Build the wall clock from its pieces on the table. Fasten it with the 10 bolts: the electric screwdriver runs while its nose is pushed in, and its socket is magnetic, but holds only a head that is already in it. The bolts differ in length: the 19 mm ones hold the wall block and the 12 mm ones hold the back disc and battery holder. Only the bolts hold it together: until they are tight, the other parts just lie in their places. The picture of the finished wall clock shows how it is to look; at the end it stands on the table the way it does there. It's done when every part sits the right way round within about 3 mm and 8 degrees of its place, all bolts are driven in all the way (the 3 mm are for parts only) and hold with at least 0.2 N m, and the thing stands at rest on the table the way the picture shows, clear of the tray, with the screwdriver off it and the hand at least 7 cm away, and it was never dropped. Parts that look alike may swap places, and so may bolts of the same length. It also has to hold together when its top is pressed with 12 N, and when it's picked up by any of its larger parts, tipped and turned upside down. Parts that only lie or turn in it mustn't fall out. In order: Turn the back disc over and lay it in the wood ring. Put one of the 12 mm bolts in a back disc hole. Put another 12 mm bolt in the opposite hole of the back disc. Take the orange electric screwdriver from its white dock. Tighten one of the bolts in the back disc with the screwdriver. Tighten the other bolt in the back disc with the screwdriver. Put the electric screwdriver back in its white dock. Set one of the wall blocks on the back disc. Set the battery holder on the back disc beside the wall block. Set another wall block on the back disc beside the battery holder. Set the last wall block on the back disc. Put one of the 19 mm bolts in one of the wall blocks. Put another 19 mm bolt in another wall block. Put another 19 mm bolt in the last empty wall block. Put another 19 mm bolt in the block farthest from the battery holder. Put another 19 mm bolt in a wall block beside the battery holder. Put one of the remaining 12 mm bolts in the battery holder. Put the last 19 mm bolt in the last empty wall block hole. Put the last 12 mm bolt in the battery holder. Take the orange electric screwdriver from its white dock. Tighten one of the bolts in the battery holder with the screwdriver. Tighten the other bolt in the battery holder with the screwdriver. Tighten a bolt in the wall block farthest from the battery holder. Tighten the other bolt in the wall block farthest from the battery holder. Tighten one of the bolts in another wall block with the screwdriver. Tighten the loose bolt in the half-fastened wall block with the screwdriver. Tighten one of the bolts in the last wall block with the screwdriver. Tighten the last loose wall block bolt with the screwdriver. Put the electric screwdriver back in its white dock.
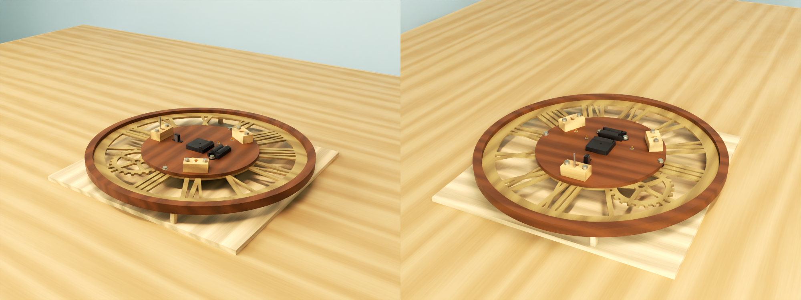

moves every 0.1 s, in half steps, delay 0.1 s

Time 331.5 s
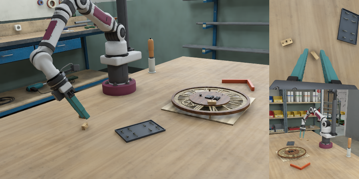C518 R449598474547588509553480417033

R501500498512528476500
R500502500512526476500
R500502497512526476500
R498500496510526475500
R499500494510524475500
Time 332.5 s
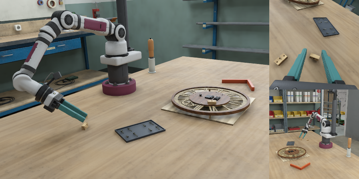C518 R449598472582557494501488401042

R498502493509522473500
R497502495509520476500
R497502495507516482503
R497502497504510485500
R500502500502506491500
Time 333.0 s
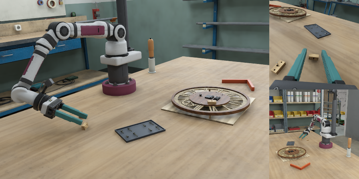C518 R448599471590539482481498402042

R500500500500502497496
hold
hold
hold
hold
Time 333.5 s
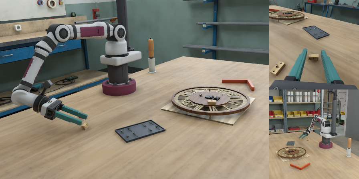C518 R448599471591535480479500402039

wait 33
R498508499502500501500
R498520499502502501500
R500526500
R500526500
R500520500
hold
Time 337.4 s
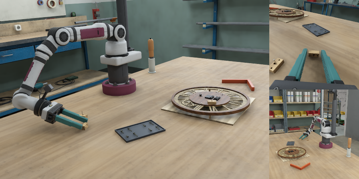C518 R448604471591536480478500402039

R500504500
hold
hold
R500500500500500500460
hold
hold
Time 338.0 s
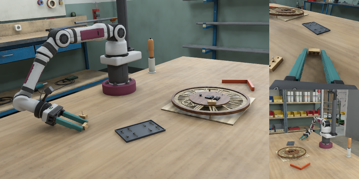C518 R448605471591536480478500402039

hold
hold
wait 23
R501496498
R506482499499496502500
R513470497493492505500
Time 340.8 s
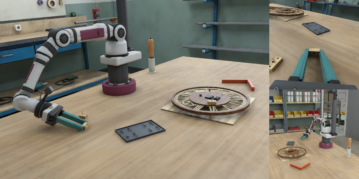C518 R449605470591536480478500402030

R528464491487486510500
R540466489482480513500
R547468489480474515500
R550470489477472515500
R550474489477472515500
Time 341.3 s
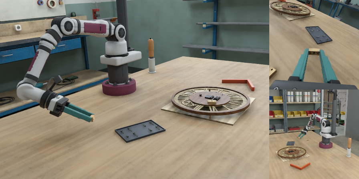C518 R457596468589544489496485401030

R550478489477474512500
R549482491477474512500
R550482492477472512500
R551482495477472512500
R551482495476472511500
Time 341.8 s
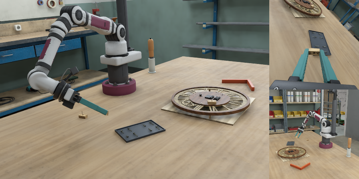C518 R471591466584554501523466409030

R552484493476472511500
R552486493477472510500
R549488496477472510500
R548488498475472508500
R550486499477472507500
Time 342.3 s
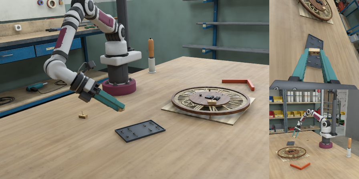C518 R484587464577563508548451427030

R551484500477472507500
R551486500477470507500
R552490503477470507500
R553492504478470505500
R553490507478472505500
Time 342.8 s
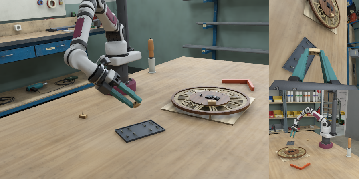C518 R498584464569571514568442455030

R555490508478470505500
R554490510478470505500
R552492509478470505500
R551492510478470502500
R551494513478468502500
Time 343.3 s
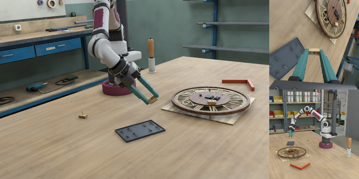C518 R512582466561577516579440488030

R551494513478468502500
R553496514480468502500
R551498516480468502500
R553498517479468501500
R555498518479468501500
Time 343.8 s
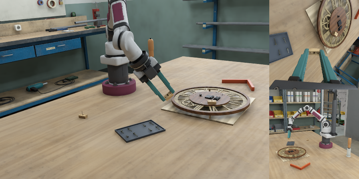C518 R525581470554582518579443523030

R556498520479468501500
R555498524480468499500
R554498526480468499500
R551500526482468501500
R551502526482468501500
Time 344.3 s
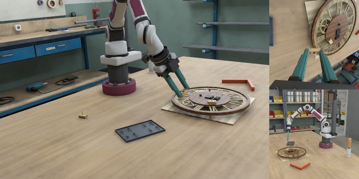C518 R540580476548586517568451555030

R550502527483468499500
R550502530481466498500
R549504532481466498500
R549506535483466499500
R549506535483466499500
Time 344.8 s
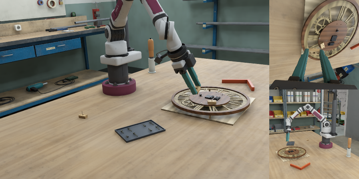C518 R553581484543589516547462580030

R549508535481466498500
R548508536483466496500
R548508539484466497500
R547506540484466497500
R547508543484466497500
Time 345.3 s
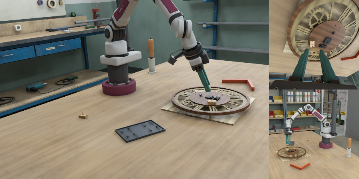C518 R566583493539591515518476595030

R546510545484466497500
R542512547484466497500
R542514547485466496500
R541520548487464497500
R541524548486464499500
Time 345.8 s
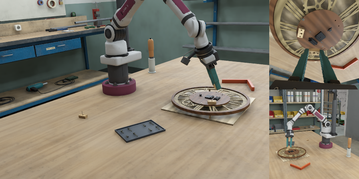C518 R578587505536592514487490599030

R538526549487468497500
R533526542490472497500
R521528528494482498500
R511526514496490499500
R503516505
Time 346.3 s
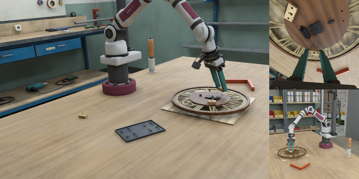C518 R586594515534593514464500593030

hold
hold
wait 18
R501502498
R503504500
R503508500
